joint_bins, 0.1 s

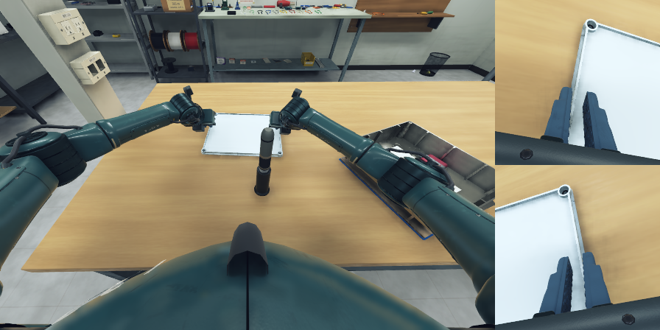R joints 62 20 -63 69 -149 62 52, 693 -129 41, 67 2 -74, -5 -100 -8, 13. L joints 74 27 -84 66 -130 48 50, 706 161 42, 66 -10 -74, -5 -99 9, 14. Torso joints 298. Base. Head 0 48. Camera 108 0 464, 67 0 -74, 0 -100 0

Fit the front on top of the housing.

128 128 128 128 128 127 128 31 128 127 128 127 128 127 128 33 128 128 128 128 128 128
